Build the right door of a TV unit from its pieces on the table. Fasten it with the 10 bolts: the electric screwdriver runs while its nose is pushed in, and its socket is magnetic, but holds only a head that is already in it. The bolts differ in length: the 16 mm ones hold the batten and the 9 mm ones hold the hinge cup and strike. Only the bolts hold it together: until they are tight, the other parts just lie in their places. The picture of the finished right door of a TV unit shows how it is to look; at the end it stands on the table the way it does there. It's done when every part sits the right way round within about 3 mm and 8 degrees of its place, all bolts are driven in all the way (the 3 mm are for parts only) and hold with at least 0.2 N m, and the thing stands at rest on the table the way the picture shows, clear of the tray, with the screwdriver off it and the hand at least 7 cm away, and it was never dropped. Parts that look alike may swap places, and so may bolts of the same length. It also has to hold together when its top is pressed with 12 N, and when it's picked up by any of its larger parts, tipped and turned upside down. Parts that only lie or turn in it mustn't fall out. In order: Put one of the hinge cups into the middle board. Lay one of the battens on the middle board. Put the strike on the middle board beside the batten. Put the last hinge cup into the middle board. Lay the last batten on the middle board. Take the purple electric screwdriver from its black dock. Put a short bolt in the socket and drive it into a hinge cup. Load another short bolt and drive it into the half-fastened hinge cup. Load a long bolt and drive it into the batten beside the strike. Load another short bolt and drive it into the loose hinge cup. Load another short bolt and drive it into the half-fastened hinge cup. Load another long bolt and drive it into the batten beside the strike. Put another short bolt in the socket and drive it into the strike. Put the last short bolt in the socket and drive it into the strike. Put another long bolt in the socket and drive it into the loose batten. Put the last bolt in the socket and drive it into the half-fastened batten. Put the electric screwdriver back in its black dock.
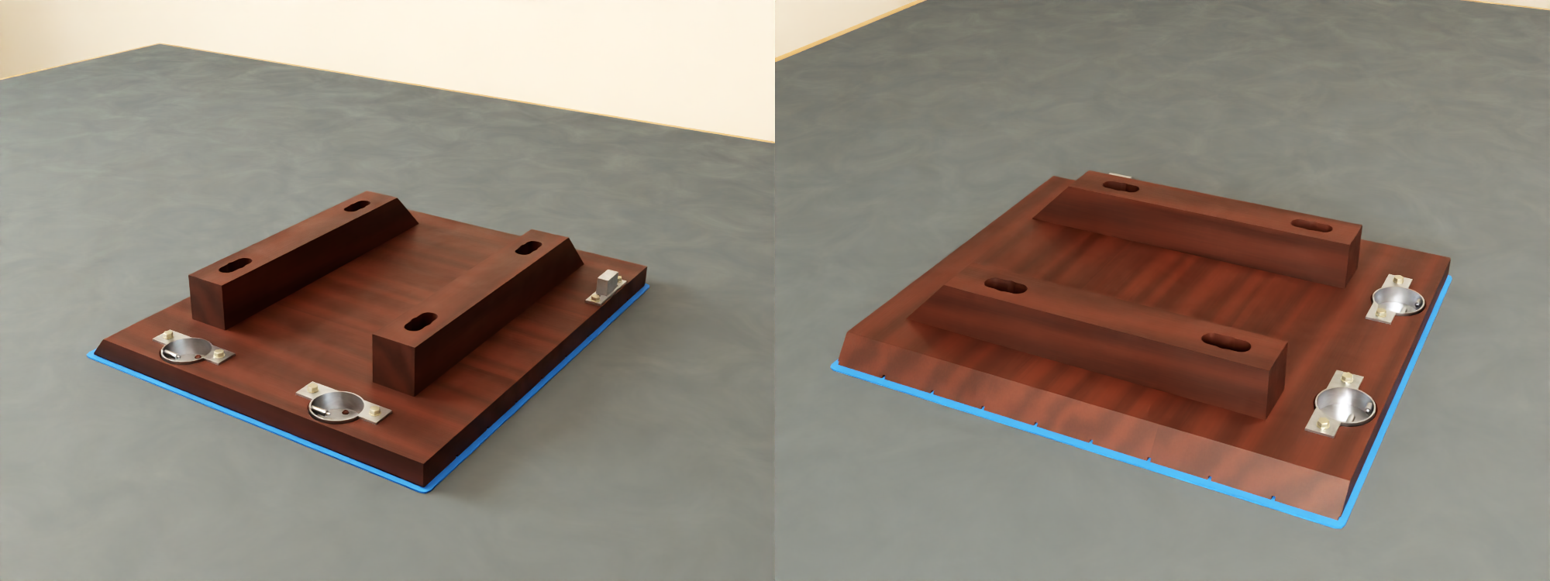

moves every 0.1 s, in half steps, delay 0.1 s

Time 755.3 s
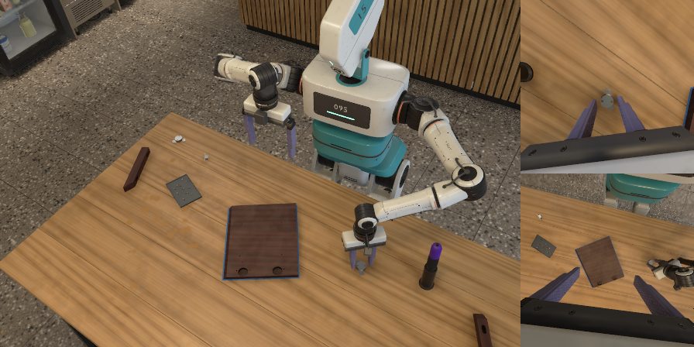C547 R482763518501600500585500448128e451729578 L548865475500600500401500487048e619773479

L500514502
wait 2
L500500500500500500460
L500500500500500500460
L500500500500500500460
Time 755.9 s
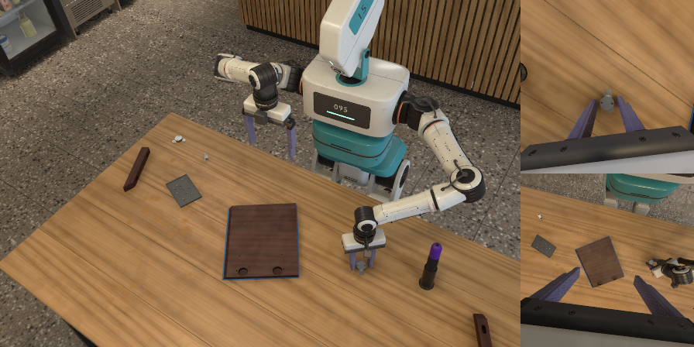C547 R482763518501600500585500448128e451729578 L548869475500600500401500487048e618775479

hold
L500500500500500500464
hold
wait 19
R500508502499502496472 L500490500
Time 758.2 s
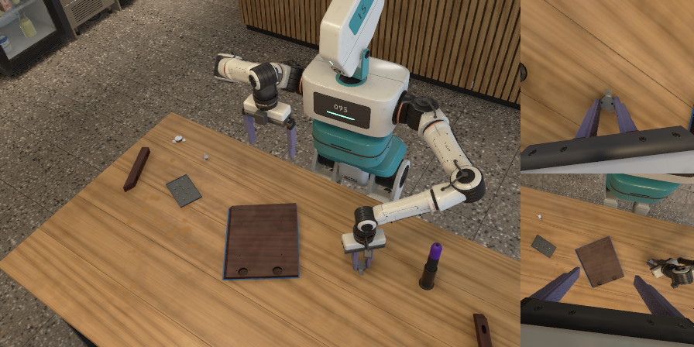C547 R482763518501600500585500448128e451729578 L548869475500600500401500487032e618775479

R501522506497508485500e473508526 L502470500
R500538510494512472460 L494452507501502504500
R499550512493516461460e436546550 L478438522503508515500
R497558514494520455460 L463438534504516526500
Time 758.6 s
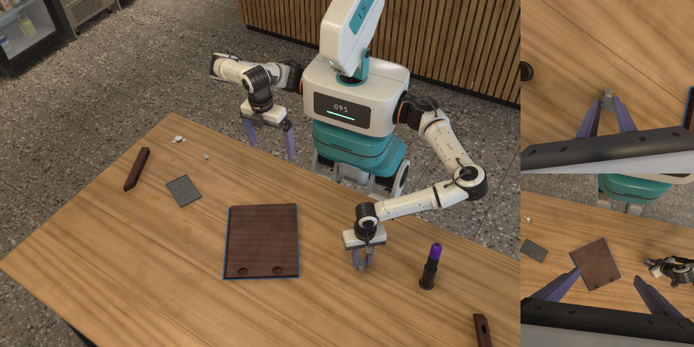C547 R482768519512599498582489444128e445732582 L548863476498600500401498487032e620772479

R496562517497520454460 L453450548507522539500
R496562517497520452481 L447460557507526547500
R494560515498520450500 L444464562504528550500
R493558513500518451500 L443464564502526552500
